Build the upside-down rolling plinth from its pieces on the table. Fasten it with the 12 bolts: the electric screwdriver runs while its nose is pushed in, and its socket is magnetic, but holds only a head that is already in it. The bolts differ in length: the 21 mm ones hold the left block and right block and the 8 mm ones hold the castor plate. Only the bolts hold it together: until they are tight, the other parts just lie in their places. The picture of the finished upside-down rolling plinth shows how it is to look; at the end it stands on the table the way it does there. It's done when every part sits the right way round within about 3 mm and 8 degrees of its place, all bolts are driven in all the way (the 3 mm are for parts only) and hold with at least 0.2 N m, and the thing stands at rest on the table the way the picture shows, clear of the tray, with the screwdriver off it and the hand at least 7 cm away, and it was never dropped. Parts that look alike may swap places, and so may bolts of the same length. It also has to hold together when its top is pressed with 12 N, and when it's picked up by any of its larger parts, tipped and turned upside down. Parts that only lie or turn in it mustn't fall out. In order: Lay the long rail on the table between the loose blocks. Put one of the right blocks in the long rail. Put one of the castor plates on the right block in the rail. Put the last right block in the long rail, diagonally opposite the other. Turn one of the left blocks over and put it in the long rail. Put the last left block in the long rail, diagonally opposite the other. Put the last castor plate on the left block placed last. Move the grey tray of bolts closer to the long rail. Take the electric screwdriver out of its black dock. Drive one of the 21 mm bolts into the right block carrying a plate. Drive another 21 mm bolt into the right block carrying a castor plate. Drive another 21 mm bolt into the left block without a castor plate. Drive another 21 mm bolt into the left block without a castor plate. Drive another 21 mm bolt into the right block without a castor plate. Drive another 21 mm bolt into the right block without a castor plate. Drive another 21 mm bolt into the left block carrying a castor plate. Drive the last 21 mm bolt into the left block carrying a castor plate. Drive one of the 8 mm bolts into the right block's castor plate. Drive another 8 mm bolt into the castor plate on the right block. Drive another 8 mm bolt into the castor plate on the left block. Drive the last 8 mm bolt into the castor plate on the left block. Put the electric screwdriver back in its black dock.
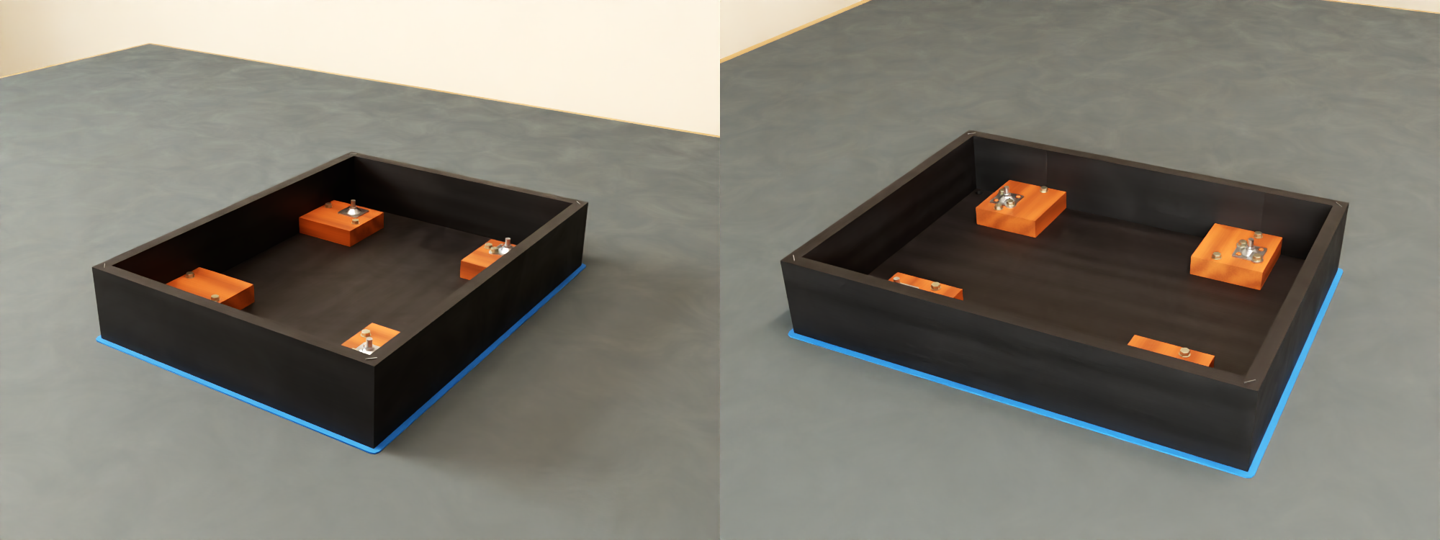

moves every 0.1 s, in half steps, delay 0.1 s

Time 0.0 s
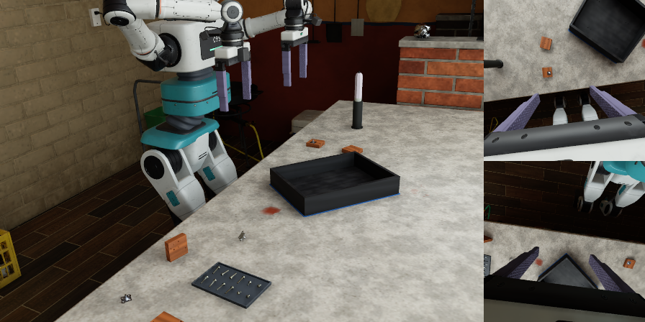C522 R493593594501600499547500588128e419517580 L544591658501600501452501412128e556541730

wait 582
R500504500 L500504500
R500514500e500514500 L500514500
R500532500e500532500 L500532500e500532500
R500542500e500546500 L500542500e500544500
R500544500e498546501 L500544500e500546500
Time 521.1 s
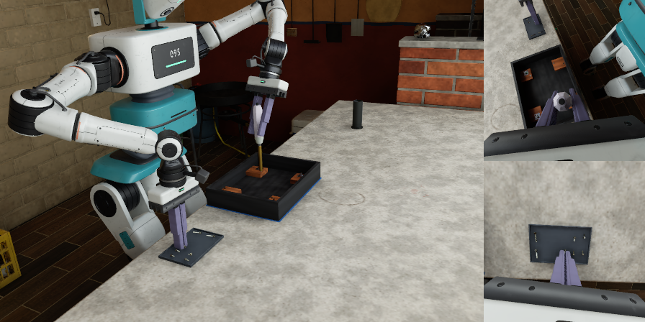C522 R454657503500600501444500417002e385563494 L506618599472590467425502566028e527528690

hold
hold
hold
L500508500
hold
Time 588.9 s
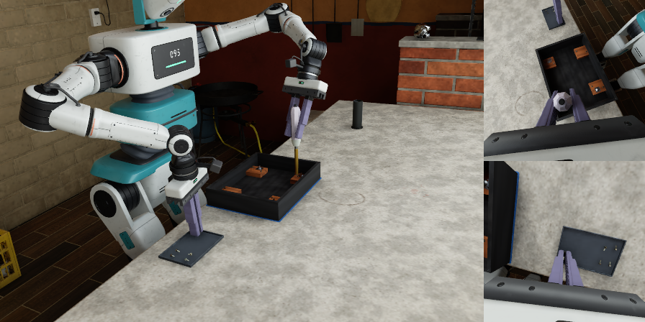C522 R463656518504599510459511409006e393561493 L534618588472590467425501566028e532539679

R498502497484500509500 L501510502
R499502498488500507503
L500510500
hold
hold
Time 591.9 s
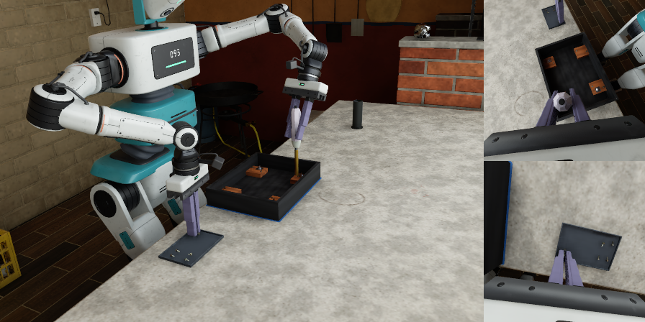C522 R461657518500600501459501409006e397561493 L534619588472590467425501566028e532540679

R505500497
Le503496501
R502504499e504500500
R502506499 L500512500e500502500
Re498506501
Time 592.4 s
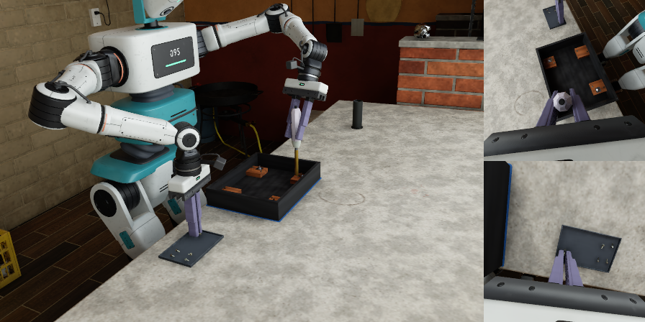C522 R462657517500600501459501409006e398560493 L534619588472590466424501565028e532540679

hold
R497504499500500500494
hold
L501510502
hold
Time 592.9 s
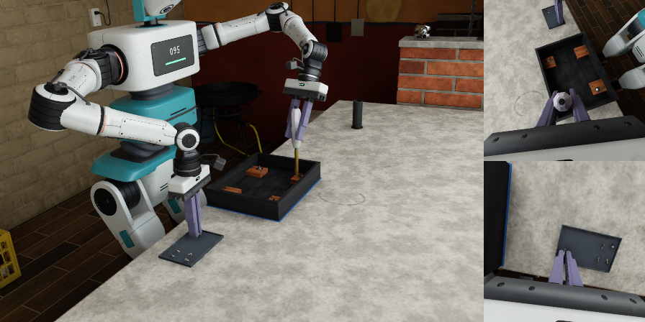C522 R462657517500600501459501409002e397561493 L534619588472590466425501566028e532539679

hold
hold
hold
hold
hold
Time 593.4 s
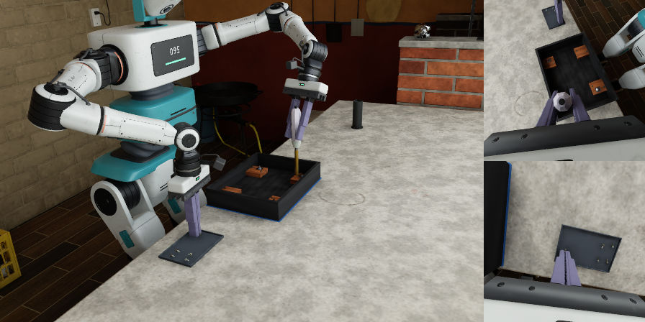C522 R462657517500600501459501409001e397561493 L534619588472590466425501566028e532539679

hold
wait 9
R502498499
R502494499
R503488501
R504482503502498499500
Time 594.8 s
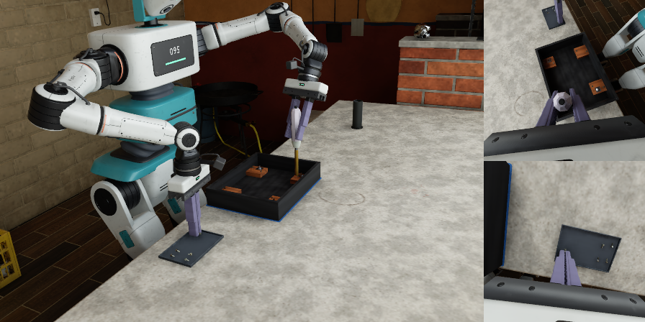C522 R462656517500600501459501409002e397560493 L534619588472590466425501566028e532539679

R505478502504494495500
R507476505508488491500
R512478509513482486500
R519484513519478480500 L501506502
R522490515523474476500 L501498502
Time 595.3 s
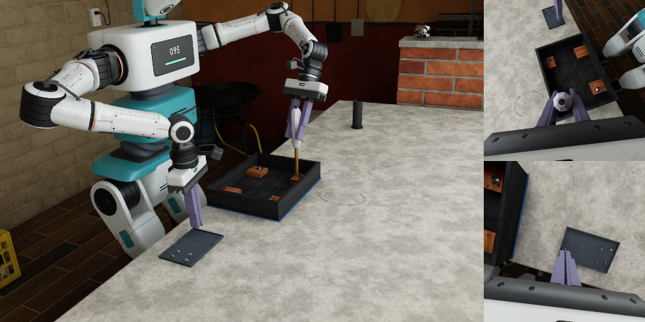C522 R464650519508599509470511405002e389559493 L534619588472590466425501566028e532539679

R523492517523470471500 L501486502
R521492518521470468500 L501468502
R519490517520470466500 L500442500
R519490517519470464500 L496430500
R521490518516472463500 L494426497
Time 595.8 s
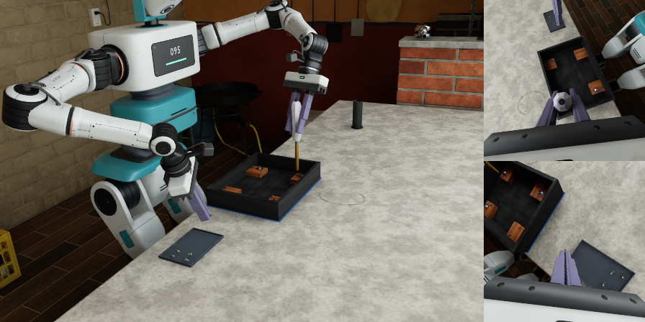C522 R470648524530589534504535406002e379561495 L534610588472590466425501566028e531534681

R521490518515474462500 L487432485
R520490516515474462500 L473448469
R520490514514476460500 L462468453
R522488515512478456500 L451484438
R520488516511480455500 L443494431
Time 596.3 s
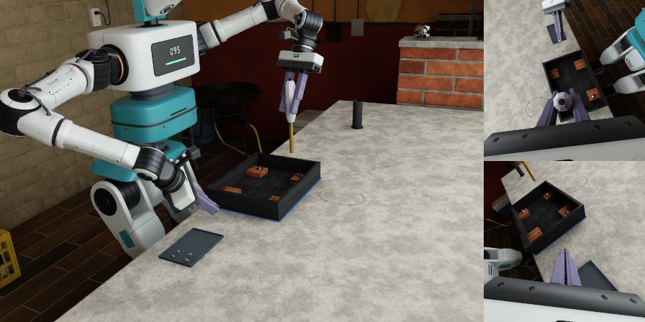C522 R476645528548568555539539417002e377565496 L527596580472590467425501566028e529528673

R518488515509480456500 L437500430
R518488515508482454500 L436500431
R520486514508486454500 L436498431
R520486512507488452500 L436498428
R518486511507490452500 L435498429
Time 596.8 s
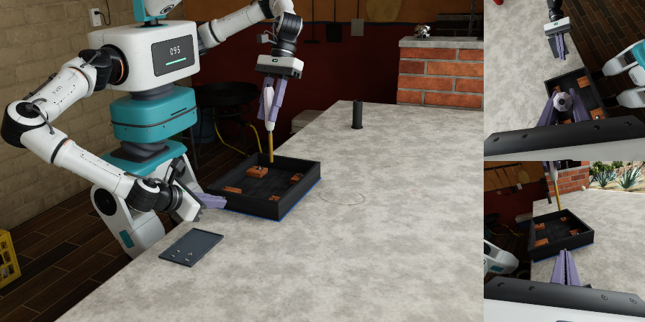C522 R482642532562538569566523428002e380574497 L509596560472590467425501566028e524525654

R516486512507492455500e523538503 L435498429
R517488513505494460500 L437498430
R518490515504496470500 L440498430
R515494514503498480500 L442500429
R511498512500500488500 L447504438
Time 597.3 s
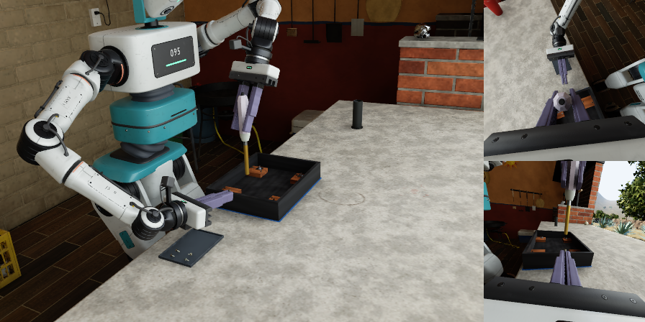C522 R487638535566511574575501433002e386583498 L492596540472590467425501566028e515526634

R509500508500500496500 L461506455
R507500508 L478506473
L491504489
L498502497
hold
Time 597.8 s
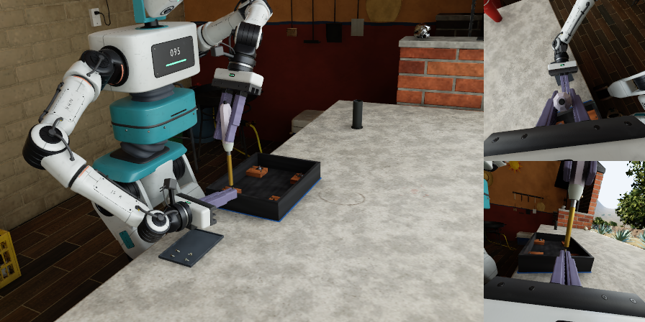C522 R489638537566509574575498433002e387584498 L484598531472590466425501566028e510528628

hold
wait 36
L501500502
L500502504
L504504507
L505506509
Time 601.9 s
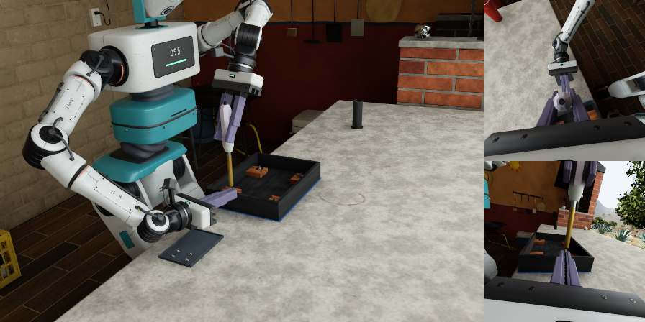C522 R489638537566509574575498433002e387584498 L484598532472590466425501566028e511528628

L503506505
L501502502
hold
L501498502
hold
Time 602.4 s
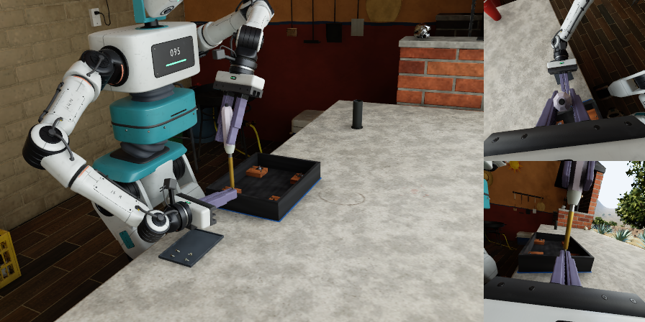C522 R489638537566509574575498433002e387584498 L485600533472590466425501566028e512528629

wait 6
L500500500
L498502501
L498504501
L498504501
L501504502
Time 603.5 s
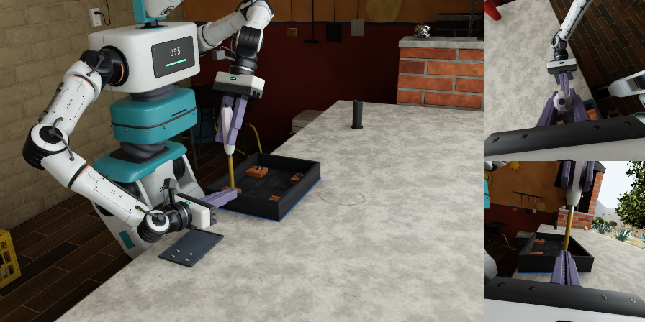C522 R489639537566509574575498433002e387584498 L485600533472590466425501566028e512529629

L501506502
L503508501
L500510500
L500510500
L500512500
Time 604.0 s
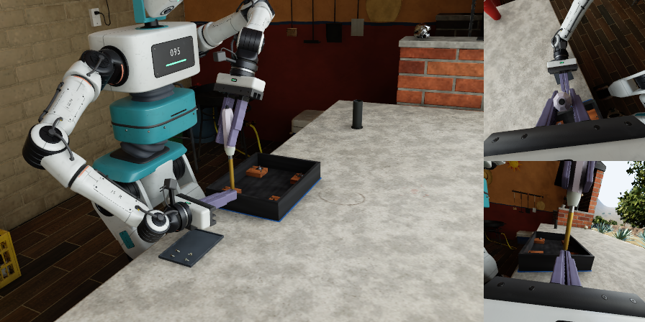C522 R489639537566510574574499433002e387584498 L485601533472590466425501566028e512529629

hold
L499510498
hold
hold
L498504501
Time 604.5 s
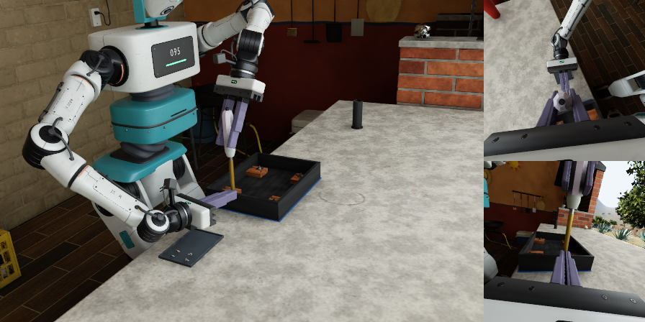C522 R489639537567510574574498433001e387584498 L485602532472590467425501566028e512530628

L498500501
L499496503
L499496503
hold
L500500500
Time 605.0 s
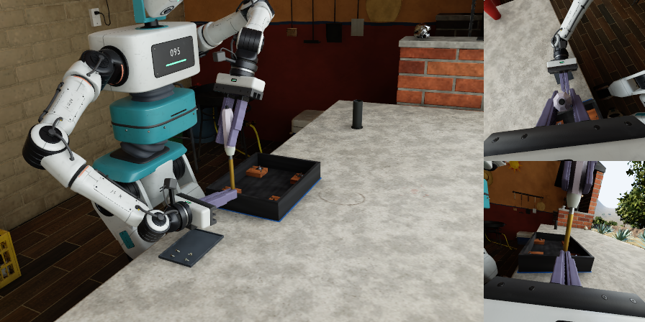C522 R489638537566509574575498433002e387584498 L485601533472590466425501566028e512529629

hold
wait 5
R500500500500500500514
R500500500500500500508
hold
L500498500
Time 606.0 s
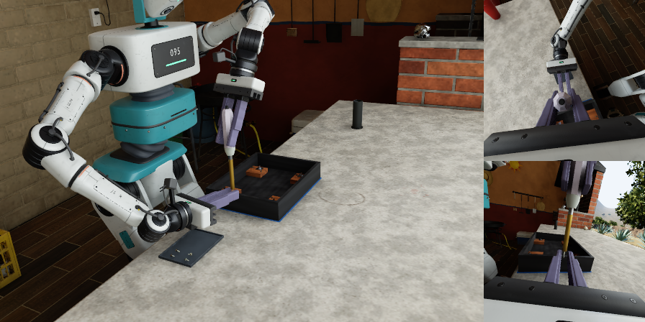C522 R489638537566509574575498433013e387584498 L485601533472590466425501566028e512529629

hold
R500500500500500500497
hold
L500498500
R499500498
R495500496 L502498503
R492500491499500503500 L509496508
R489502485500500509500 L522496522
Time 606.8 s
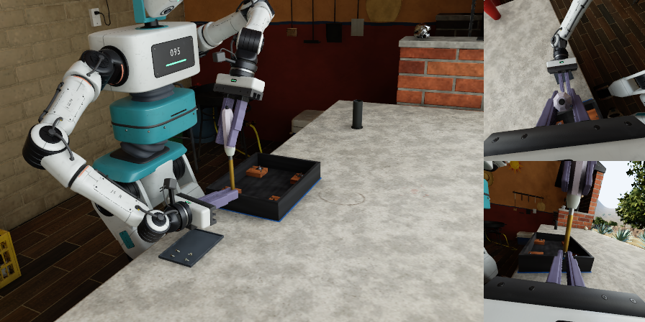C522 R488638537566509574575498434011e386584498 L485601533471589465425501566028e513529630

R484502479498502517500 L536498535
R479506475497504527504 L552496547
R477510472497506539500 L567496558
R475512468495510549500 L575498563e533496562
R473510465494512554500 L576502565
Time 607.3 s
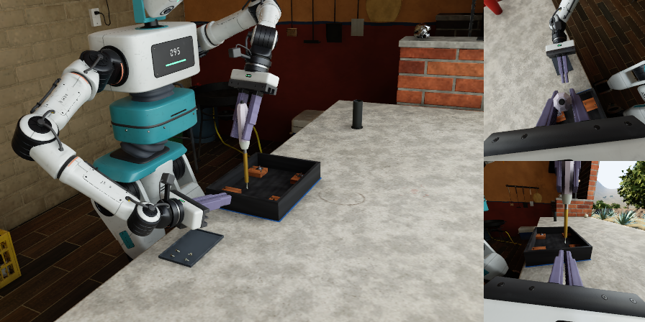C522 R483640530564528571570516430007e380574496 L499601545472590466425501566028e521528643

R472510463492516555500 L577500562
R472512463490518556500 L578500564
R471514461489522554500 L576500565
R472514458488526553500 L576502565
R470514459488528553500 L579500563
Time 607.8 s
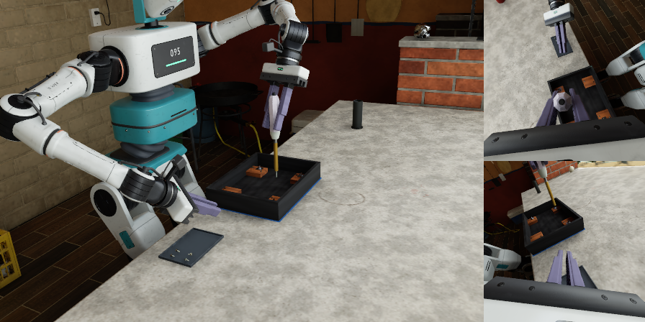C522 R475643519552565556541539418009e375564496 L520601563472590466425501566028e528531660

R470512459487530551500 L577500560
R471510457484532548500 L566508552
R471508457483534547500 L550516543
R472506458479536544500 L535524529
R470506459477538541500e524486493 L520530516
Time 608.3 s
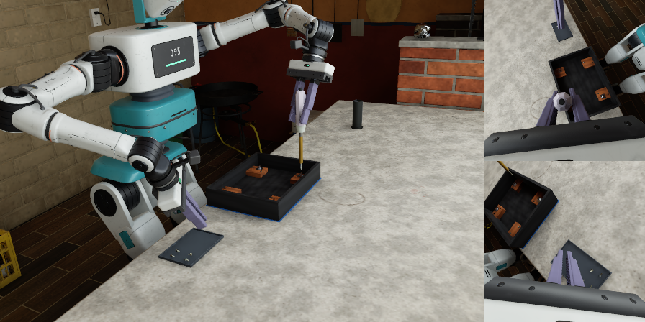C522 R467646508529590533496535406009e377561496 L538604577472590466425501566028e531535670

R469504458476538539500 L510530506
R471506461476536534500 L504524500
R476508465479532528500 L502516499
R482508471482526521500 L502506499
R486510480486518515500
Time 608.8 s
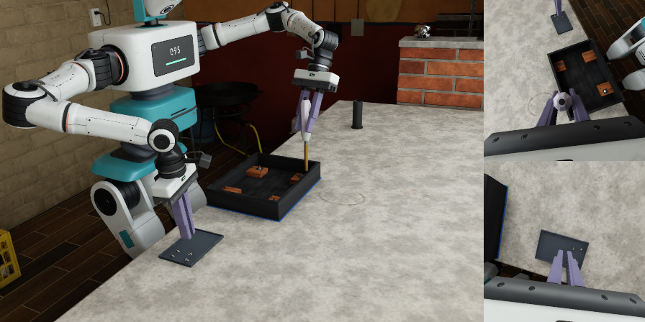C522 R459647497505600506458508410009e384559494 L540611579472590466425501566028e532538669

R491510489492510509500
R495508496
R497506499498502501500
R500502500
hold
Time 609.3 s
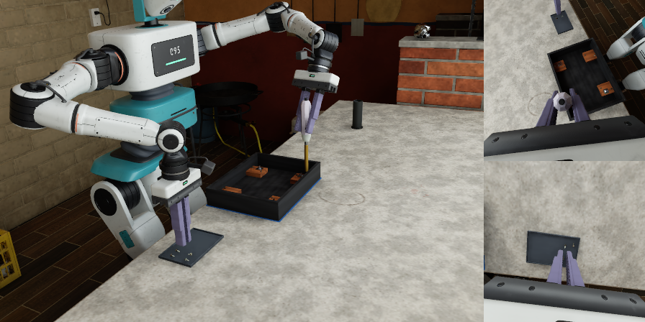C522 R458650495499600500451500413009e386560494 L540611579472590466425501566028e532538669

hold
hold
hold
hold
hold
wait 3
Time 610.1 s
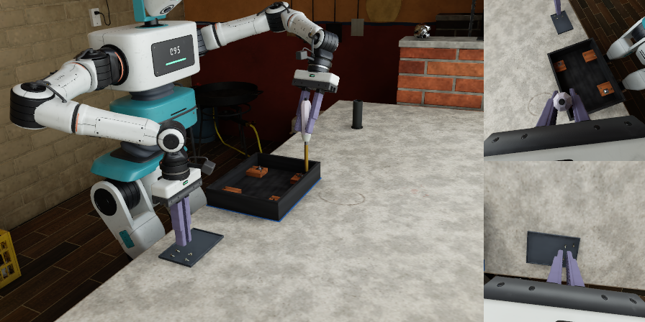C522 R458650495499600500451500413009e386560494 L540611579472590466425501566028e532538669

L500498500
hold
hold
hold
hold
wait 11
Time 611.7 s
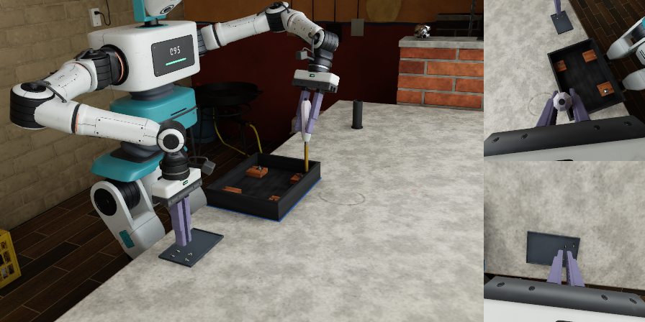C522 R458650495499600500451500413009e386560494 L540611578472590466425501566028e532538669

hold
L500502500
L500504500
L500504500
L500502500
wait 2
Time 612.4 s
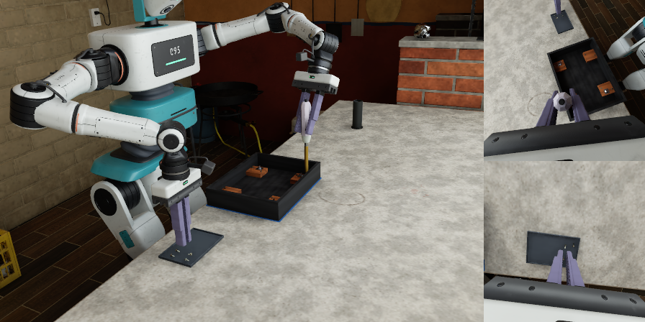C522 R458650495499600500451500413009e386560494 L540612578472590466425501566028e532538669

hold
hold
hold
hold
hold
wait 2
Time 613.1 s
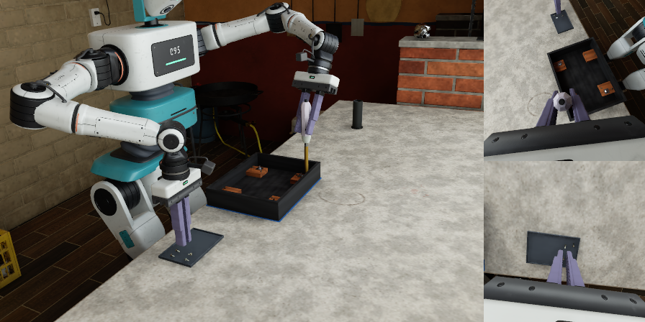C522 R458650495499600500451500413009e386560494 L540612578472590466425501566028e532538669

L501498502
L504500503
L504502503
L501504502
L500504500
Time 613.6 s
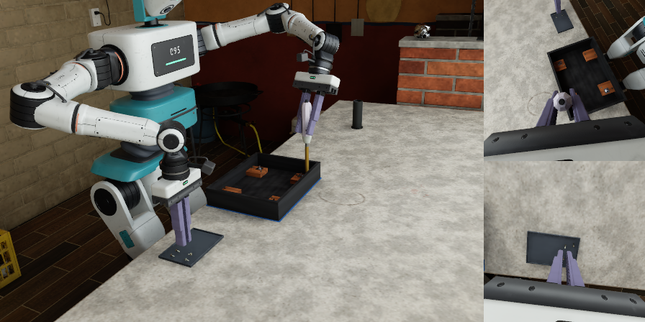C522 R458650495499600500451500413009e386560494 L541613579472590466425501566028e532539669

L500504500
L500504500
L500506500
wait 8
L500504500
L500502500
L500498500
L498494501
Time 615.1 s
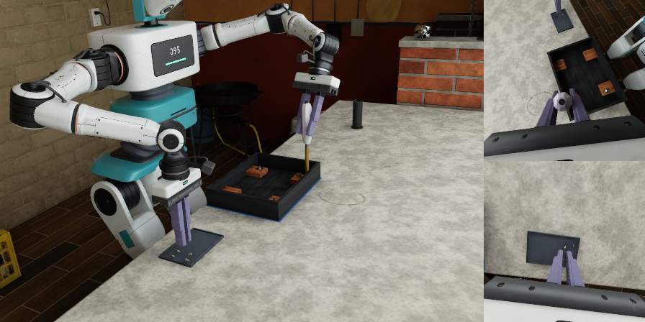C522 R458650495499600500451500413009e386560494 L541613579472590467425501566028e532539669

L500490500
L502486499
L502488499
L500492500
hold
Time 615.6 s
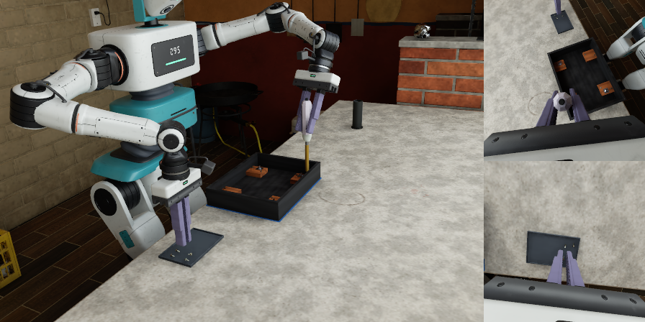C522 R458649495499600500451500413009e386560494 L541611579472590467425501566028e532538669

hold
L500498500
hold
hold
hold
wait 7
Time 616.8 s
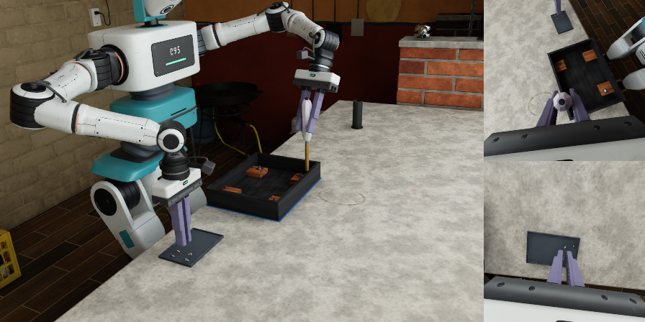C522 R458650495499600500451500413009e386560494 L541611579472590466425501566028e532538669

hold
hold
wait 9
L500500500
L500502500
L500506500
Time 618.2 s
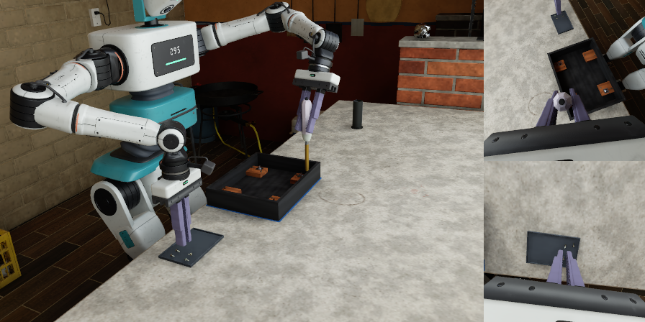C522 R458649495499600500451500413009e386560494 L541611579472590466425501566028e532538669

L500506500
hold
L500500500
hold
hold
hold
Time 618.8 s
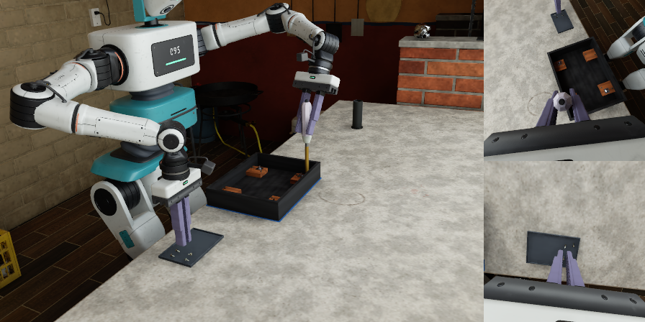C522 R458650495499600500451500413009e386560494 L541612579472590466425501566028e532539669

hold
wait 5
L499498498
L499500498
L498502501
L499504503
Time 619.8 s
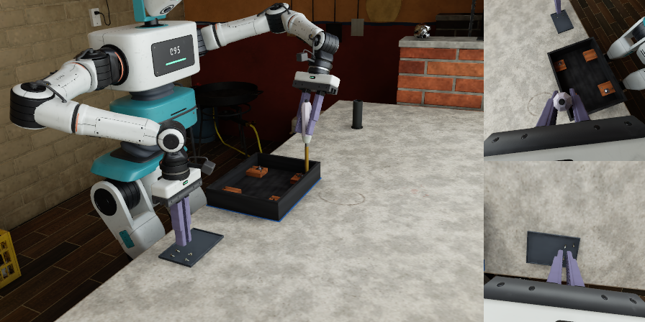C522 R458650495499600500451500413009e386560494 L540612578472590466425501566028e532539669

L499504503
L500504500
L500504500
L500502500
L500500500
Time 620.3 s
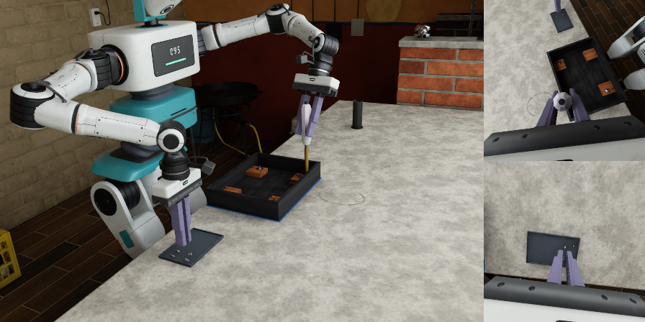C522 R458650495499600500451500413009e386560494 L540614579472590466425501566028e532539669

hold
hold
hold
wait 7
R500504500 L500502500
R500508500 L500504500
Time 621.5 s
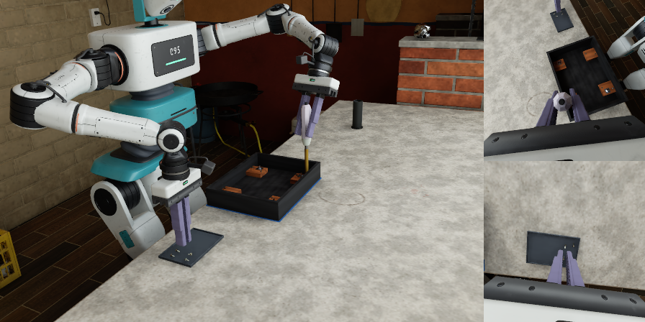C522 R458650495499600500451500413009e387560494 L540614579472590466425501566028e532540669

R502516499 L500508500
R503524496 L498510501
R503526496 L498512501
R502524499 L498508501
R502516499 L499506503
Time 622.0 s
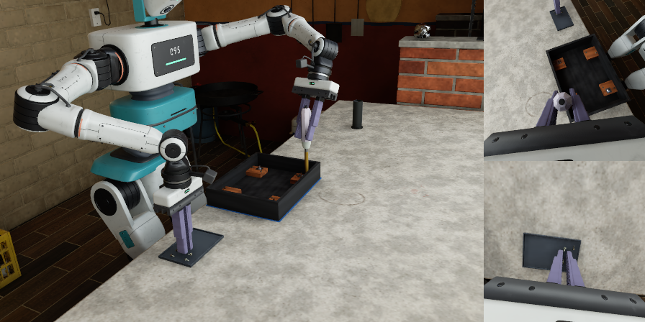C522 R458656495499600500451500413009e389561493 L540617579472590466425501566028e532540669

R502510499
R500504500500500500503 L498508501
R500502500500500500503 L498508501
R499500498500500500503
R500500500500500500497
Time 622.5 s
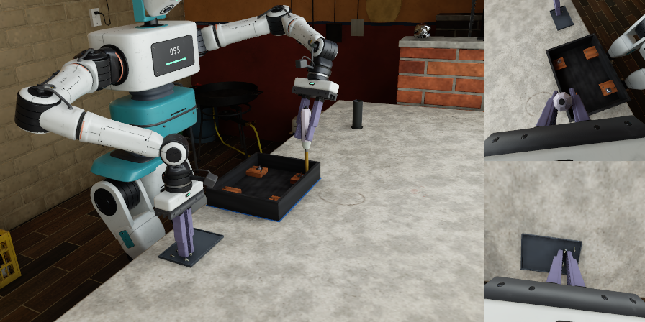C522 R458657494499600500451500413012e389562493 L540617579472590466425502566028e532541669

hold
R502500499
hold
hold
hold
L499506503
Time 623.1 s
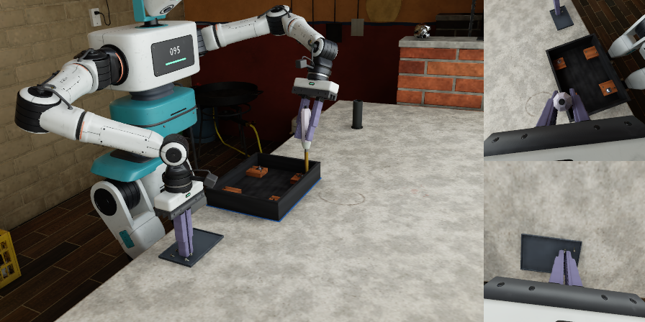C522 R459657494499600500451500413004e389562493 L540617579472590466425502566028e532541669

hold
L500508500
hold
hold
L500508500
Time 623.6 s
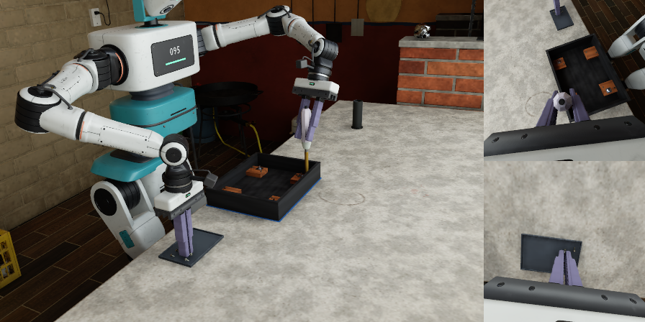C522 R459657494499600500451500413004e389562493 L540617579472590466425501566028e532541669

hold
R502500499
L500510500
R503500498
R503504498
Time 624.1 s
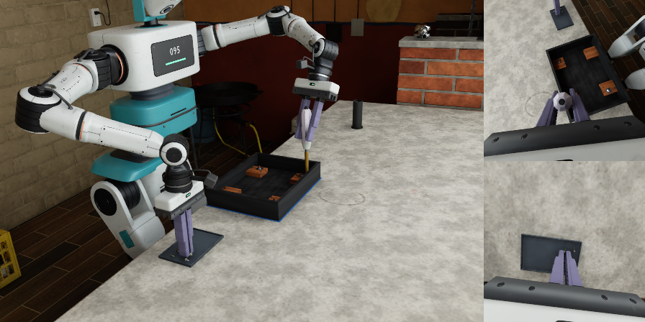C522 R459657494499600500451500413004e389562493 L540617579472590467425501566028e532541669

R502506499500500500495
Re502494499 L498510501
hold
hold
R500502500
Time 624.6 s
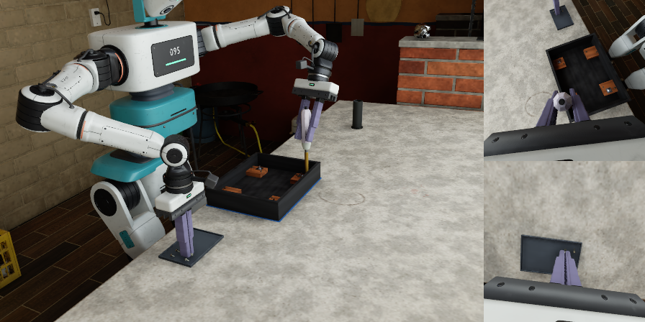C522 R459657494499600500451500413002e390561493 L540618579472590466425501566028e532541669

hold
L500510500
hold
L500510500
hold
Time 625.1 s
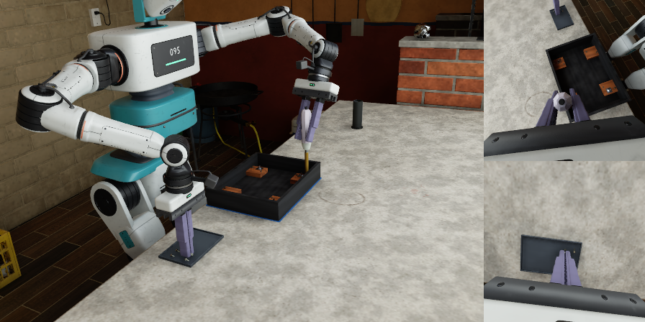C522 R459657494499600500451500413002e390561493 L540618579472590467425501566028e532541669

hold
hold
R500498500
R500492500
R503486501502498499500
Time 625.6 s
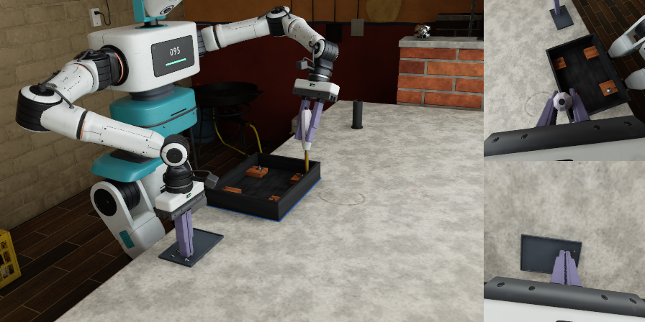C522 R459657494499600500451500413002e390561493 L540618579472590467425501566028e532541669

R504480503503498498500
R506476506504494495500
R509476511508488491500
R514480520514480485500
R521484529519474480500 L500510500
